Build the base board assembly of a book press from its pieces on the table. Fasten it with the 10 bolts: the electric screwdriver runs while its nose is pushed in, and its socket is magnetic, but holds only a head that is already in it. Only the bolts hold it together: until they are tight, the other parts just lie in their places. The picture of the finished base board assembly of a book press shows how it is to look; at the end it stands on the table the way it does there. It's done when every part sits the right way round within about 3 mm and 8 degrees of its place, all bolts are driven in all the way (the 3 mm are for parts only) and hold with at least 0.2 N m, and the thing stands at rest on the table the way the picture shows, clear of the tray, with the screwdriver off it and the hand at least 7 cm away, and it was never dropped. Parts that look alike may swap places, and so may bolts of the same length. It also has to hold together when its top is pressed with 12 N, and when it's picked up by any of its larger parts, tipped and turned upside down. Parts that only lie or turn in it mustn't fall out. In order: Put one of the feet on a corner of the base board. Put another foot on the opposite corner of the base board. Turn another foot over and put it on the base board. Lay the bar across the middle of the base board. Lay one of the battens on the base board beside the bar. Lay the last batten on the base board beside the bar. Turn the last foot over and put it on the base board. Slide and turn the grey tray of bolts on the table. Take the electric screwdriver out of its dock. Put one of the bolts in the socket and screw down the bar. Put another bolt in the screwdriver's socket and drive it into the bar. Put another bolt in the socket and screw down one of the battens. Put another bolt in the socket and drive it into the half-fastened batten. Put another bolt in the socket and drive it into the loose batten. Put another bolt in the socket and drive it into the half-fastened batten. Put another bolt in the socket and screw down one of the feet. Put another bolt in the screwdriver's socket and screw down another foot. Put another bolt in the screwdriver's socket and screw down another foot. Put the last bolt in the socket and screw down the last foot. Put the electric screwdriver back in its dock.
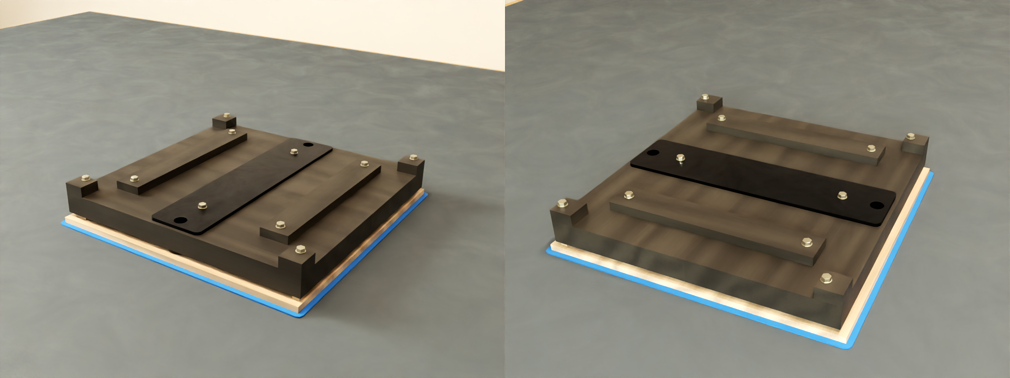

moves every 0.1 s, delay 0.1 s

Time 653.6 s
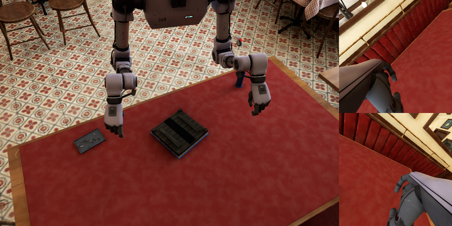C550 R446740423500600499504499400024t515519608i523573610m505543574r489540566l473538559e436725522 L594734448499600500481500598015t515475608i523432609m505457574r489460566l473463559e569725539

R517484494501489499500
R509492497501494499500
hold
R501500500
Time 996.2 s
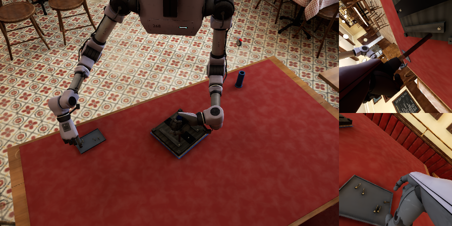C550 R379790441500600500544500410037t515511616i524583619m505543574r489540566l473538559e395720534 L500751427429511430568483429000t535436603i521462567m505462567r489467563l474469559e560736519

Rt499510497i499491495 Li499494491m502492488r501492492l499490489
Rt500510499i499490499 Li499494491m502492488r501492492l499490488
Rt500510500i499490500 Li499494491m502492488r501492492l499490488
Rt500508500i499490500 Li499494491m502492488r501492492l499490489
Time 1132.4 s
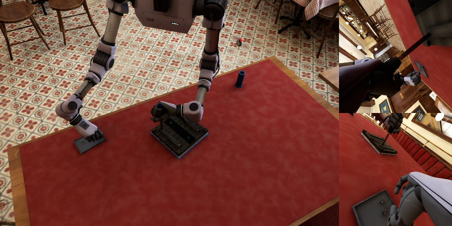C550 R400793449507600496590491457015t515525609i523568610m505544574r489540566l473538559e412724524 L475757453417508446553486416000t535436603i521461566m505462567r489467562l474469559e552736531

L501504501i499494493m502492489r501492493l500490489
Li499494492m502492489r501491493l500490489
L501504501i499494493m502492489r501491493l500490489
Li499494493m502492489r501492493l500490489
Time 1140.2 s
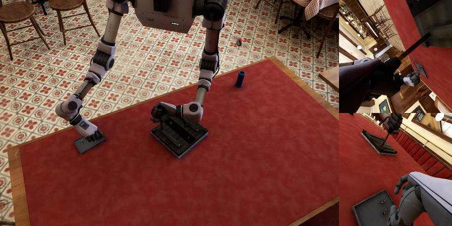C550 R400793449507600496590491457015t515525609i523568610m505544574r489540566l473538559e412724524 L474759453417508446553486416000t535436603i521461566m505462567r489467562l474469559e552736531

Li499494493m502492489r501491493l500490489
Li499494492m502492489r501492493l500490489
Rt500502500i499496500 Li499494492m502492489r501492492l500490489
Rt500503500i499495500 Li499494492m502492489r501492492l500490489
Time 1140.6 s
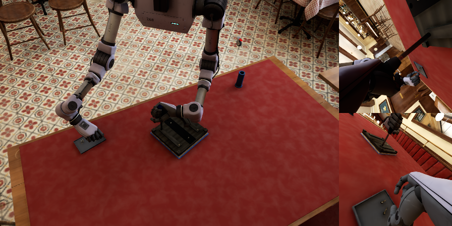C550 R400793449507600496590491457015t515525609i523568610m505544574r489540566l473538559e412724524 L475759453417508446553486416000t535436603i521461566m505462567r489467563l474469559e552736531

Rt500503500i499495500 Li499494492m502492489r501492492l500490489
Rt500503500i500496500 Li499494492m502492489r501492493l500490489
Li499494493m502492489r501492493l500490489
Rt500503500 Li499494493m502492489r501492493l500490489
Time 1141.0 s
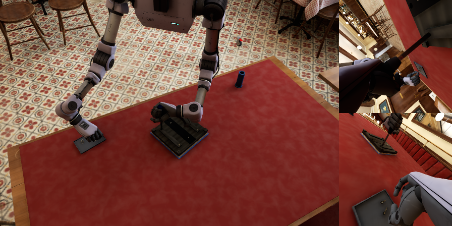C550 R400793449507600496590491457008t515529609i522561610m505544574r489540566l473538559e412724524 L474759453417508446553486416000t535436603i521461566m505462567r489467562l474469559e552736531

Rt500499499 Li499494492m502492489r501492493l500490489
Rt501502498i500497498m500500499r500500499 Li499494492m502492489r501492493l500490489
Rt501506497i500494497m500500497r500500497l500500497 Li499494492m502492488r501492493l500490489
Rt500502500i500501500m500500501r500499500l500500501 Li499494492m502492488r501492492l500490489
Rr500500501l500500501 Li499494493m502492489r501492492l500490489
Rm500500502r500500502 Li499494493m502492489r501492493l500490489
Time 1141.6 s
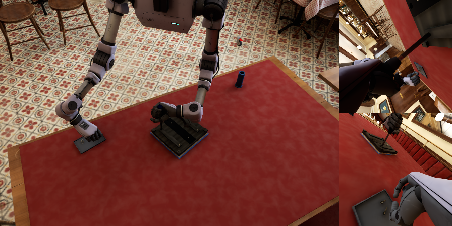C550 R400793449507600496590491457001t516534607i522556608m505544572r489540564l473538558e412724524 L474759453417508446553486416000t535436603i521461566m505462567r489467562l474469559e552736531

Li499494493m502492489r501491493l500490489
Li499494492m502492489r501491493l500490489
Li499494492m502492489r501492493l500490489
Li499494492m502492489r501492492l500490489
Li499494493m502492489r501492492l500490489
Li499494493m502492489r501492493l500490489
Li499494493m502492489r501491493l500490489
Li499494492m502492489r501491493l500490489
Li499494492m502492489r501492493l500490489
Li499494492m502492489r501492492l500490489
Li499494493m502492489r501492492l500490489
Li499494493m502492489r501492492l500490489
Li499494493m502492489r501492493l500490489
Li499494492m502492489r501491493l500490489
Li499494492m502492489r501491493l500490489
Li499494492m502492489r501492493l500490489
Li499494493m502492489r501492492l500490489
Li499494493m502492489r501492492l500490489
Li499494493m502492489r501492493l500490489
Li499494492m502492489r501491493l500490489
Li499494492m502492489r501491493l500490489
Li499494492m502492489r501492493l500490489
Li499494493m502492489r501492492l500490489
Li499494493m502492489r501492492l500490489
Li499494493m502492489r501492492l500490489
Li499494492m502492489r501492493l500490489
Li499494492m502492489r501491493l500490489
Li499494493m502492489r501491493l500490489
Li499494493m502492489r501492493l500490489
Li499494493m502492489r501492492l500490489
Li499494492m502492489r501492492l500490489
Li499494492m502492489r501492493l500490489
Li499494492m502492490r501491493l500490489
Li499494493m502492490r501491493l500490489
Li499494493m502492489r501492493l500490489
Li499494493m502492489r501492492l500490489
Li499494492m502492489r501492492l500490489
Li499494492m502492489r501492492l500490489
Li499494492m502492489r501492493l500490489
Li499494493m502492489r501491493l500490489
Li499494493m502492489r501491493l500490489
Li499494492m502492489r501492493l500490489
Li499494492m502492489r501492492l500490489
Li499494492m502492489r501492492l500490489
Li499494492m502492489r501492492l500490489
Li499494493m502492489r501492493l500490489
Li499494493m502492489r501492493l500490489
Li499494492m502492489r501491493l500490489
Li499494492m502492489r501492493l500490489
Li499494492m502492489r501492492l500490489
Li499494493m502492489r501492492l500490489
Li499494493m502492489r501492492l500490489
Li499494492m502492489r501491493l500490489
Li499494492m502492489r501491493l500490489
Li499494492m502492489r501492493l500490489
Li499494493m502492489r501492492l500490489
Li499494493m502492489r501492492l500490489
Li499494492m502492489r501492492l500490489
Li499494492m502492489r501492493l500490489
Li499494492m502492489r501491493l500490489
Li499494493m502492489r501491493l500490489
Li499494493m502492489r501492493l500490489
Li499494492m502492489r501492492l500490489
Li499494492m502492489r501492492l500490489
Li499494492m502492489r501492492l500490489
Li499494493m502492489r501492493l500490489
Li499494493m502492489r501491493l500490489
Li499494492m502492489r501491493l500490489
Li499494492m502492489r501492493l500490489
Li499494492m502492489r501492492l500490489
Li499494492m502492489r501492492l500490489
Li499494493m502492489r501492492l500490489
Li499494493m502492489r501492493l500490489
Li499494493m502492489r501491493l500490489
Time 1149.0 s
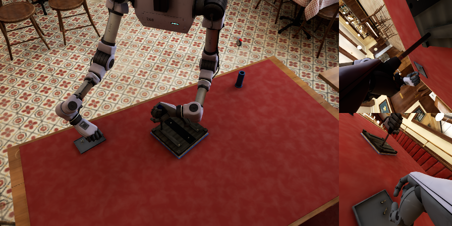C550 R400793449507600496590491457005t516532608i522560609m505544575r489540566l473538559e412724524 L474759453417508446553486416000t535436603i521461566m505462567r489467562l474469559e552736531

Li499494492m502492489r501491493l500490489
Li499494492m502492489r501492493l500490489
Li499494492m502492489r501492492l500490489
Rt500501499i500498502 Li499494492m502492489r501492492l500490489
Rt502506493i500498510 Li499494493m502492489r501492492l500490489
Rt504510485i499489514 Li499494493m502492489r501492493l500490489
Rt504510479i499488511 Li499494492m502492489r501491493l500490489
Rt503506484i499494505 Li499494492m502492489r501491493l500490489
Rt501502491i499494499 Li499494492m502492489r501492493l500490489
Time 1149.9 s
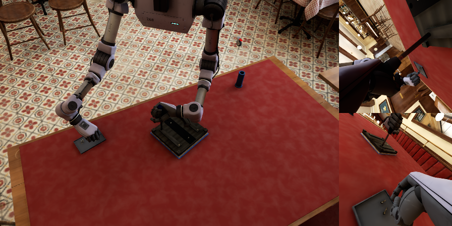C550 R400793449507600496590491457000t519542593i521553625m505544575r489540566l473538559e412724524 L474759453417508446553486416000t535436603i521461566m505462567r489467562l474469559e552736531

Rt501500494 Li499494493m502492489r501492492l500490489
Rt501500495 Li499494493m502492489r501492492l500490489
Li499494492m502492489r501492492l500490489
Rt500500499 Li499494492m502492489r501492493l500490489
Li499494492m502492489r501491493l500490489
Li499494493m502492489r501491493l500490489
Li499494493m502492489r501492493l500490489
R499503504 Li499494492m502492489r501492492l500490489
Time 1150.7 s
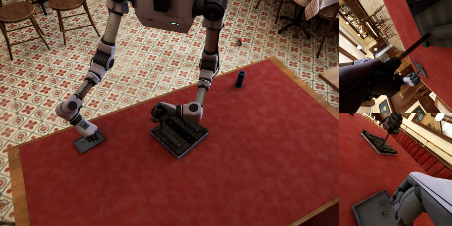C550 R400793449507600496590491457000t521544580i520547624m505544575r489540566l473538559e412724524 L474759453417508446553486416000t535436603i521461566m505462567r489467563l474469559e552736531

R498507507 Li499494492m502492489r501492492l500490489
R497508507 L501504502i499494492m502492489r501492492l500490489
R499507503 Li499494493m502492489r501492493l500490490
R500506501 Li499494493m502492489r501491493l500490490
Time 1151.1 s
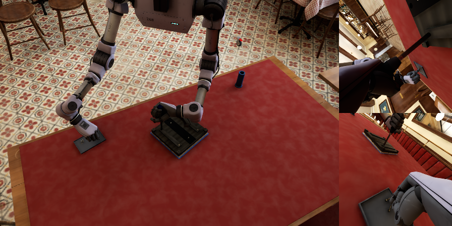C550 R399795451507600496590492457000t521544580i520547624m505544575r489540566l473538559e412724525 L474759453417508446553486416000t535436603i521461566m505462567r489467562l474469559e552736531

R501506501 Li499494493m502492489r501491493l500490489
R501505502 Li499494492m502492489r501492492l500490489
R502504502 Li499494492m502492489r501492492l500490489
R504503504 Li499494492m502492489r501492492l500490489
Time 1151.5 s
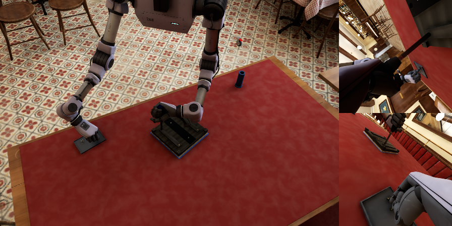C550 R399798451507600496590491457000t521544580i520547624m505544575r489540566l473538559e412724524 L474759453417508445553486416000t535436603i521461566m505462567r489467562l474469559e552736531

R505502504 Li499494492m502492489r501492492l500490489
R505500504 Li499494492m502492489r501492493l500490489
R505499504i500501501 Li499494492m502492489r501492493l500490489
R504497504i500499500 Li499494492m502492489r501492493l500490489
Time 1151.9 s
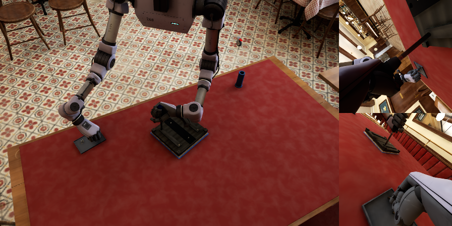C550 R401798452507600496590492457000t521544580i520547624m505544575r489540566l473538559e413725526 L474759453417508446553486416000t535436603i521461566m505462567r489467562l474469559e552736531

R502494501i500499500 Li499494492m502492489r501492492l500490489
R500489500 Li499494492m502492489r501492492l500490489
R500486501 Li499494492m502492489r501492492l500490489
R500485501 Li499494492m502492489r501492493l500490489
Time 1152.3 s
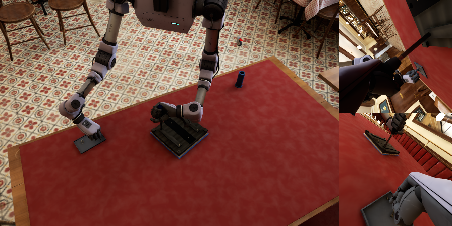C550 R402795453507600496590492457000t521544580i520546624m505544575r489540566l473538559e413726528 L474759453417508446553486416000t535436603i521461566m505462567r489467562l474469559e552736531

R500487501 Li499494492m502492489r501492493l500490489
R500492500 Li499494493m502492489r501492493l500490489
Li499494493m502492489r501492492l500490489
Li499494492m502492489r501492492l500490489
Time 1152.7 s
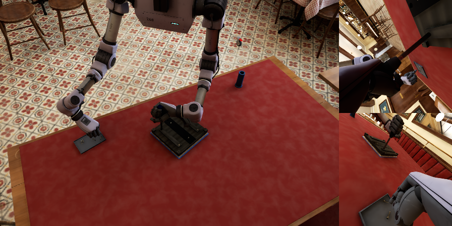C550 R401790453507600496590492457000t521544580i520546624m505544575r489540566l473538559e413727531 L474759453417508446553486416000t535436603i521461566m505462567r489467562l474469559e552736531

R501500501 Li499494492m502492489r501492492l500490489
Li499494492m502492489r501492493l500490489
Li499494492m502492489r501492493l500490489
Li499494492m502492489r501492493l500490489
Li499494492m502492489r501492493l500490489
Li499494492m502492489r501492493l500490488
Li499494492m502492489r501492492l500490488
Li499494492m502492489r501492492l500490489
Li499494493m502492489r501492493l500490489
Li499494493m502492489r501491493l500490489
Li499494493m502492489r501491493l500490489
Li499494492m502492489r501492493l500490489
Li499494492m502492489r501492492l500490489
Li499494492m502492489r501492492l500490489
Li499494492m502492489r501492492l500490489
Li499494493m502492489r501492493l500490489
Li499494493m502492489r501492493l500490489
Li499494493m502492489r501492493l500490489
Li499494492m502492489r501492493l500490489
Li499494492m502492489r501492493l500490489
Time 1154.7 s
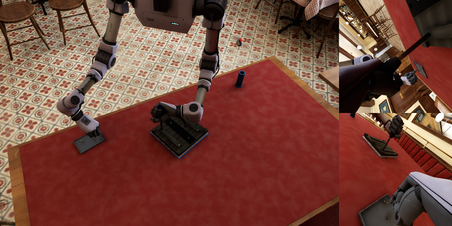C550 R402790453507600496590491457000t521544580i520546624m505544575r489540566l473538559e413727531 L474759453417508446553486416000t535436603i521461566m505462567r489467562l474469559e552736531

Li499494492m502492489r501492493l500490489
Li499494493m502492489r501492493l500490489
Li499494493m502492489r501492492l500490489
Li499494492m502492489r501492492l500490489
Li499494492m502492488r501492493l500490489
Li499494492m502492489r501491493l500490489
Li499494493m502492489r501491493l500490489
Li499494493m502492489r501492493l500490489
Li499494493m502492489r501492492l500490489
Li499494492m502492489r501492492l500490489
Li499494492m502492489r501492492l500490489
Li499494492m502492489r501492493l500490489
Li499494493m502492489r501491493l500490489
Li499494493m502492489r501491493l500490489
Li499494493m502492489r501492493l500490489
Li499494492m502492489r501492492l500490489
Li499494492m502492489r501492492l500490489
Li499494492m502492489r501492492l500490489
Rt500501504i501506502 Li499494493m502492489r501492493l500490489
Rt499497521i502522505 Li499494493m502492489r501491493l500490489
Rt496477540i503538505 Li499494493m502492489r501491493l500490489
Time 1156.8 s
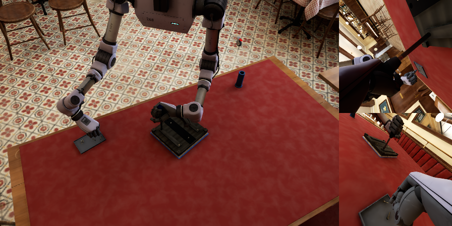C550 R402790453507600496590491457000t521544583i521550625m505544575r489540566l473538559e413727531 L474759453417508446553486416000t535436603i521461566m505462567r489467562l474469559e552736531

Rt495453537i504546500 Li499494493m502492489r501492493l500490489
Rt496452519i504537495 Li499494492m502492489r501492492l500490489
Rt498468503 Li499494492m502492489r501492492l500490489
Rt499485498 Li499494492m502492489r501492493l500490489
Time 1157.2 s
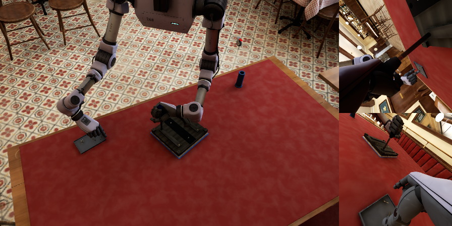C550 R402790453507600496590491457058t516498625i525598627m505544575r489540566l473538559e413727531 L474759453417508446553486416000t535436603i521461566m505462567r489467562l474469559e552736531

Li499494493m502492489r501491493l500490489
Li499494493m502492489r501491493l500490489
Li499494493m502492489r501492493l500490489
Li499494492m502492489r501492492l500490489
Li499494492m502492489r501492492l500490489
Li499494492m502492489r501492492l500490489
Li499494493m502492489r501492493l500490489
Li499494493m502492489r501491493l500490489
Li499494493m502492489r501491493l500490489
Li499494493m502492489r501492493l500490489
Li499494492m502492489r501492492l500490489
Li499494492m502492489r501492492l500490489
Li499494492m502492489r501492492l500490489
Li499494493m502492489r501492493l500490489
Li499494493m502492489r501491493l500490489
Li499494493m502492489r501491493l500490489
Li499494493m502492489r501492493l500490489
Li499494492m502492489r501492492l500490489
Li499494492m502492489r501492492l500490489
Li499494492m502492489r501492493l500490489
Li499494493m502492489r501491493l500490489
Li499494493m502492489r501491493l500490489
Li499494493m502492489r501492493l500490489
Li499494492m502492489r501492492l500490489
Li499494492m502492489r501492492l500490489
Li499494493m502492489r501492492l500490489
Li499494493m502492489r501492493l500490489
Li499494493m502492489r501491493l500490489
Li499494493m502492489r501491493l500490489
Li499494492m502492489r501492493l500490489
Li499494492m502492489r501492492l500490489
Li499494492m502492489r501492492l500490489
Li499494493m502492489r501492492l500490489
Li499494493m502492489r501491493l500490489
Li499494493m502492489r501491493l500490489
Li499494493m502492489r501492493l500490489
Li499494492m502492490r501492492l500490489
Li499494492m502492490r501492492l500490489
Li499494492m502492490r501492493l500490489
Li499494493m502492489r501491493l500490489
Li499494493m502492489r501491493l500490489
Li499494493m502492489r501492493l500490489
Li499494492m502492489r501492492l500490489
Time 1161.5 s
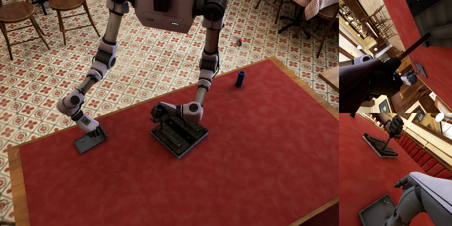C550 R402790453507600496590491457069t515488623i525601626m505544575r489540566l473538559e413727531 L474759453417508446553486416000t535436603i521461566m505462567r489467563l474469559e552736531

Rt500501500i500502499 Li499494492m502492489r501492492l500490489
Rt500504501i500498500 Li499494492m502492489r501492492l500490489
Rt500507501i499495499 Li499494493m502492489r501492493l500490489
Rt500509501i499494499 Li499494493m502492489r501492493l500490489
Rt500510500i500495498 Li499494493m502492489r501491493l500490489
Rt500510497i500494496 Li499494492m502492489r501492493l500490489
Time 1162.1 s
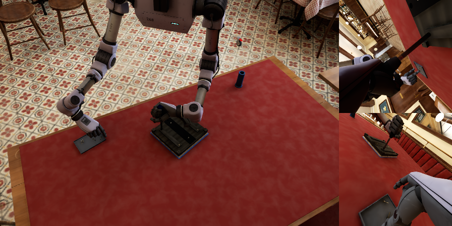C550 R402790453507600496590491457058t515496624i525593626m505544575r489540566l473538559e413727531 L474759453417508446553486416000t535436603i521461566m505462567r489467562l474469559e552736531

Rt500510492i499492493 Li499494492m502492489r501492493l500490489
Rt500510488i499491489 Li499494492m502492489r501492492l500490489
Rt500510487i499491487 Li499494493m502492489r501492492l500490489
Rt500510492i499491492 Li499494493m502492489r501492492l500490489
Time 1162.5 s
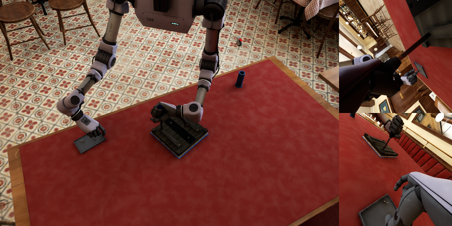C550 R402790453507600496590491457038t515510617i524582618m505544575r489540566l473538559e413727531 L474759453417508446553486416000t535436603i521461566m505462567r489467562l474469559e552736531

Rt500510496i499491496 Li499494492m502492489r501492493l500490489
Rt500510499i499490499 Li499494492m502492489r501491493l500490489
Rt500510500i499490500 Li499494492m502492489r501491493l500490489
Rt500509500i499495500 Li499494493m502492489r501492493l500490489
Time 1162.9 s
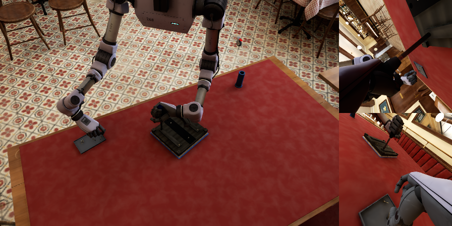C550 R402790453507600496590491457021t515521609i523572610m505544575r489540566l473538559e413727531 L474759453417508446553486416000t535436603i521461566m505462567r489467562l474469559e552736531

Ri499495500 Li499494493m502492489r501492492l500490489
Rt500501500i500499500 Li499494492m502492489r501492492l500490489
Rt501498498i500492497m500500498r500500498l500500499 Li499494492m502492489r501492492l500490489
Rt502508495i499485493m500500497r500500497l500500497 Li499494492m502492489r501492493l500490489
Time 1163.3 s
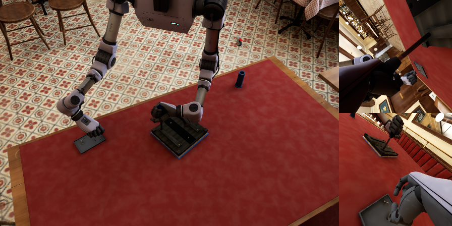C550 R402790453507600496590491457007t515531609i522563610m505544575r489540566l473538559e413727531 L474759453417508446553486416000t535436603i521461566m505462567r489467562l474469559e552736531

Rt502516491i498481489m500500497r500500497 Li499494493m502492489r501491493l500490489
Rt501514494i499489494m500500497r500500497l500500498 Li499494493m502492489r501491493l500490489
Rt499495503i501511506m500500503r500500503l500500503 Li499494493m502492489r501492493l500490489
R501503497500503500500l500500503 Li499494492m502492489r501492492l500490489
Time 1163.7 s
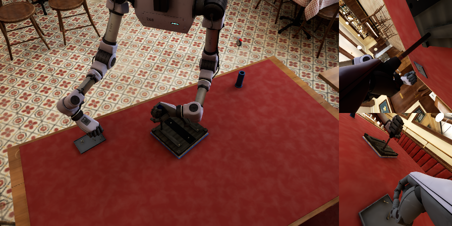C550 R402790453507600496590491457000t516539603i521550604m505544571r489540563l473538556e413727531 L474759453417508446553486416000t535436603i521461566m505462567r489467563l474469559e552736531

R502506493500507500500t499493504m500500503r500500503 Li499494492m502492489r501492492l500490489
R503507492500508500500 Li499494492m502492489r501492492l500490489
R503506493500507500500 Li499494493m502492489r501492493l500490489
R502504496500505500500 Li499494493m502492489r501492493l500490489
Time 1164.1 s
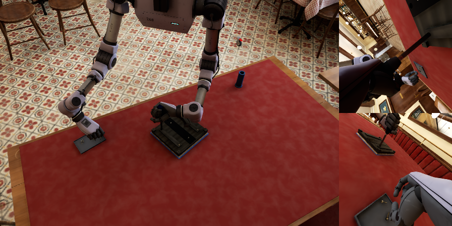C550 R402792450507600495586491450004t516532608i522560609m505544574r489540566l473538559e414727530 L474759453417508446553486416000t535436603i521461566m505462567r489467562l474469559e552736531

Li499494492m502492489r501491493l500490489
Li499494492m502492489r501492493l500490489
R500500500 Li499494492m502492489r501492492l500490489
Li499494493m502492489r501492492l500490489
Li499494493m502492489r501492492l500490489
Li499494493m502492489r501491493l500490489
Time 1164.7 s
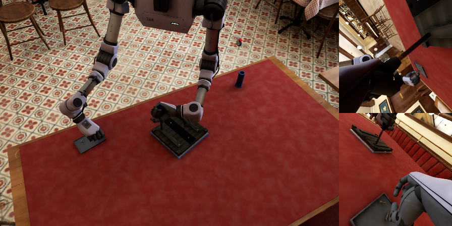C550 R403792449507600495584491446005t515532608i522560609m505544574r489540566l473538559e415727530 L474759453417508446553486416000t535436603i521461566m505462567r489467563l474469559e552736531

Li499494492m502492489r501491493l500490489
Li499494492m502492489r501492493l500490489
Li499494492m502492489r501492492l500490489
Li499494493m502492489r501492492l500490489
Li499494493m502492489r501492493l500490489
Li499494492m502492489r501492493l500490489
Li499494492m502492489r501492493l500490489
Li499494492m502492489r501492493l500490489
Li499494493m502492489r501492493l500490489
Li499494493m502492489r501492493l500490489
Li499494493m502492489r501492493l500490489
Li499494492m502492489r501492493l500490489
Li499494492m502492489r501492492l500490489
Li499494492m502492489r501492492l500490489
Li499494493m502492489r501492493l500490489
Li499494493m502492489r501491493l500490489
Li499494493m502492489r501491493l500490489
Li499494492m502492489r501492493l500490489
Li499494492m502492489r501492492l500490489
Li499494492m502492489r501492492l500490489
Li499494492m502492489r501492492l500490489
Li499494493m502492489r501492493l500490489
Li499494493m502492489r501491493l500490489
Li499494493m502492489r501491493l500490489
Li499494492m502492489r501492493l500490489
Li499494492m502492489r501492492l500490489
Li499494492m502492489r501492492l500490489
Li499494493m502492489r501492492l500490489
Li499494493m502492489r501492493l500490489
Li499494493m502492489r501491493l500490489
Li499494492m502492489r501491493l500490489
Li499494492m502492489r501492493l500490489
Li499494492m502492489r501492492l500490489
Li499494493m502492489r501492492l500490489
Li499494493m502492489r501492492l500490489
Li499494492m502492489r501492493l500490489
Li499494492m502492489r501491493l500490489
Li499494492m502492489r501491493l500490489
Li499494493m502492489r501492493l500490489
Li499494493m502492489r501492492l500490489
Li499494492m502492489r501492492l500490489
Li499494492m502492489r501492492l500490489
Li499494492m502492489r501492493l500490489
Li499494493m502492489r501491493l500490489
Li499494493m502492489r501491493l500490489
Li499494493m502492489r501492493l500490489
R501502502 Li499494492m502492489r501492492l500490489
R503506504 Li499494492m502492488r501492492l500490489
R504511506 Li499494492m502492488r501492492l500490489
R505515507 Li499494493m502492489r501492493l500490489
R505515506500499500500 Li499494493m502492489r501491493l500490489
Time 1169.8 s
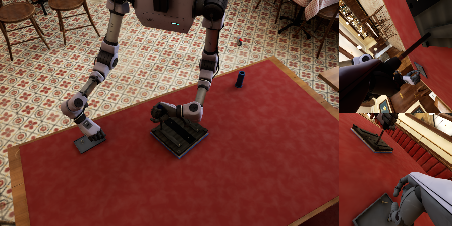C550 R403795450507600495584491446005t515532608i522560609m505544574r489540566l473538559e415728530 L474759453417508446553486416000t535436603i521461566m505462567r489467562l474469559e552736531

R503512504 Li499494493m502492489r501491493l500490489
R501509501 Li499494492m502492489r501492493l500490489
R500507501 Li499494492m502492489r501492492l500490489
R500505501 Li499494493m502492489r501492492l500490489
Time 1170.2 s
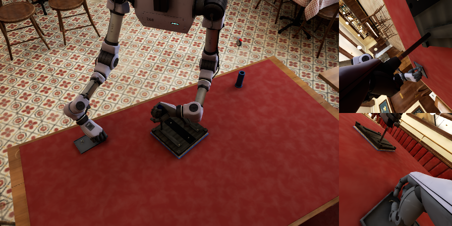C550 R405800452507600495584491447005t515532608i522560609m505544574r489540566l473538559e416728530 L474759453417508446553486416000t535436603i521461566m505462567r489467562l474469559e552736531

R500504501 Li499494493m502492489r501492492l500490489
R500504500t500504500i500499500 Li499494493m502492489r501491493l500490489
Rt500507500i500496500 Li499494493m502492489r501491493l500490489
R501502501t500505501 Li499494493m502492489r501491493l500490489
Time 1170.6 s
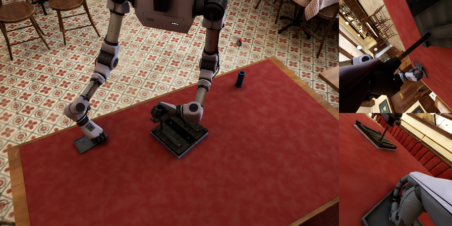C550 R404802452507600495584491447005t515532608i522560609m505544574r489540566l473538559e416727529 L474759453417508446553486416000t535436603i521461566m505462567r489467562l474469559e552736531

Ri500496501 Li499494493m502492489r501492493l500490489
Rt500502501i500496501 Li499494492m502492489r501492492l500490489
Ri500495500 Li499494492m502492489r501492492l500490489
Rt500503500i500495499 Li499494493m502492489r501492492l500490489
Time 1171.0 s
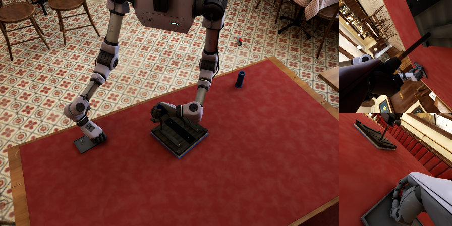C550 R404802452507600495584492447000t516538608i522555610m505544574r489540566l473538559e416727529 L474759453417508446553486416000t535436603i521461566m505462567r489467562l474469559e552736531

Rt500503500 Li499494493m502492489r501491493l500490489
Rt500499500i500499499 Li499494493m502492489r501491493l500490489
Rt501503498i500495497m500500498r500500499l500500499 Li499494493m502492489r501491493l500490489
Rt501504498i500494497m500500497r500500497l500500498 Li499494493m502492489r501492493l500490489
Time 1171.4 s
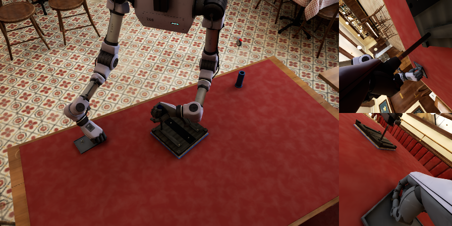C550 R404802452507600495584491447000t515540608i521552610m505544574r489540566l473538559e416727529 L474759453417508446553486416000t535436603i521461566m505462567r489467562l474469559e552736531

R501501501t501505498i500494497m500500497 Li499494492m502492489r501492492l500490489
Rm500500497r500501498l500500498 Li499494492m502492489r501492492l500490489
Rt501504498i500495497r500501498 Li499494493m502492489r501492492l500490489
Li499494493m502492489r501491493l500490489
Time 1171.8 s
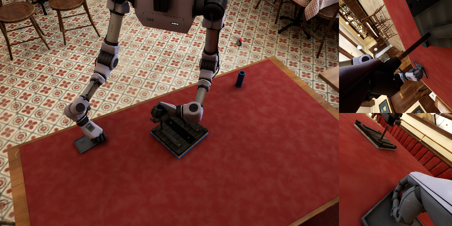C550 R404802452507600495584491447000t515540607i521551609m505544571r489540563l473538557e416727529 L474759453417508446553486416000t535436603i521461566m505462567r489467562l474469559e552736531

Li499494493m502492489r501491493l500490489
Rl500501499 Li499494493m502492489r501491493l500490489
Li499494492m502492489r501492493l500490489
Li499494492m502492489r501492492l500490489
Li499494493m502492489r501492492l500490489
Li499494493m502492489r501492492l500490490
Li499494493m502492490r501491493l500490490
R501499501 L501502502i499494493m502492490r501491493l500490489
R501497501 L501498501i499494492m502492489r501492493l500490489
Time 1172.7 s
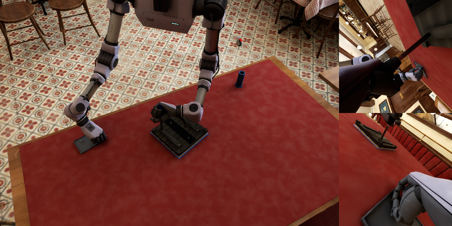C550 R405802452507600495584491447000t515540607i521551609m505544570r489541562l473539556e416727529 L474759453417508446553486416000t535436603i521461566m505462567r489467562l474469559e552736531

R500493501t501503499i500497498 L502495501i499494492m502492489r501492492l500490489
R499490501l500500501 L502493501i499494492m502492489r501492492l500490489
R500486500r500500501 L501489501i499494492m502492489r501492492l500490489
R501481499m500500501 L501486500i499494493m502492489r501492493l500490489
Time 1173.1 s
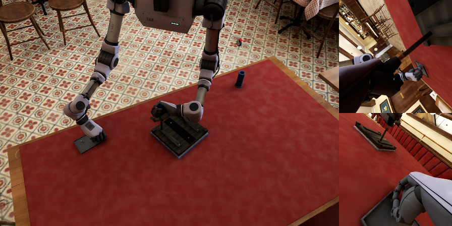C550 R404800452507600495584492447000t515540608i521550609m505544570r489541562l473539556e416728531 L475757453416507445553486417000t535436603i521461566m505462567r489467562l474469559e552736531

R502474498501501499500 L499482498499501501500i499494493m502492489r501492493l500490489
R505468497503503496500 L497477496498502504500i499494493m502492489r501492493l500490489
R512466492506508489500 L496472493496502507500i499494493m502492489r501492492l500490489
R520469485511514481500 L494468490495503510500i499494493m502492489r501492492l500490489
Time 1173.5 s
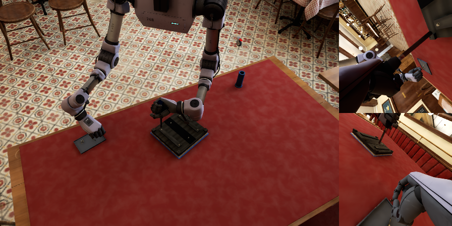C550 R406788452509600497583491445000t515540608i521550609m505544570r489541563l473539556e416729533 L474749453415504447552486416000t535436603i521461566m505462567r489467562l474469559e553736531

R525474481515518476500 L492466489494504512500i499494493m502492489r501492492l500490489
R527479479517519474500 L491465488493505513500i499494493m502492489r501492493l500490489
R528482481517519474500 L492466488493505514500i499494493m502492489r501492493l500490489
R528482482516519474500 L492466488493505514500i499494493m502492489r501492493l500490489
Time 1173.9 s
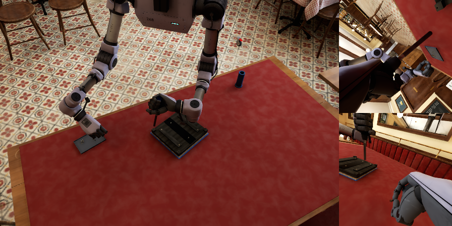C550 R417776445541590510562480424000t515540608i521550609m505544571r489541563l473539556e415727528 L471734448414484452550487414000t535436603i521461566m505462567r489467562l474469559e548736524

R528482483516519474500 L492465488493505513500i499494493m502492489r501492493l500490489
R528482483516520474500 L491465487493504513500i499494493m502492489r501492493l500490489
R529483483516520474500 L491467487494504513500i499494493m502492489r501492492l500490489
R529484485516519474500 L492468489494504512500i499494493m502492489r501492492l500490489
